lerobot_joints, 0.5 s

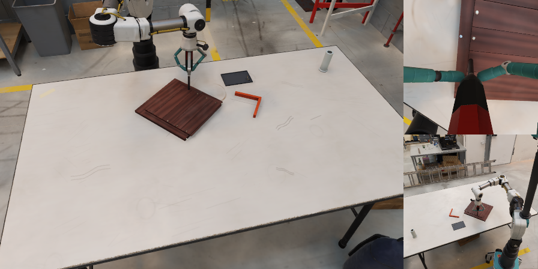R joints 107 71 -105 117 -93 89 -7, 433 -314 861, 1 -10 -99, -61 -79 8, 22, tips 0 -17 167, 15 9 167, -16 9 167. Torso joints 279. Base. Camera 903 -1390 1783, -23 61 -76, 93 36 1
{"j1.pos": 107.1, "j2.pos": 70.7, "j3.pos": -104.6, "j4.pos": 116.8, "j5.pos": -93.2, "j6.pos": 88.9, "j7.pos": -6.5, "grip.pos": 13, "thumb_x.pos": 0.0, "thumb_y.pos": -16.8, "thumb_z.pos": 167.3, "index_x.pos": 15.1, "index_y.pos": 8.7, "index_z.pos": 167.3, "middle_x.pos": -15.8, "middle_y.pos": 9.0, "middle_z.pos": 167.5, "t1.pos": 278.7, "forward.pos": 0.0, "left.pos": 0.0, "turn_left.pos": 0.0}

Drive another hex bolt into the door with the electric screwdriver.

{"j1.pos": 106.1, "j2.pos": 75.9, "j3.pos": -103.8, "j4.pos": 115.1, "j5.pos": -89.7, "j6.pos": 85.6, "j7.pos": -13.5, "grip.pos": 4, "thumb_x.pos": 0.0, "thumb_y.pos": -13.9, "thumb_z.pos": 166.0, "index_x.pos": 11.9, "index_y.pos": 7.2, "index_z.pos": 166.1, "middle_x.pos": -12.2, "middle_y.pos": 6.8, "middle_z.pos": 166.0, "t1.pos": 278.7, "forward.pos": 0.0, "left.pos": 0.0, "turn_left.pos": 0.0}
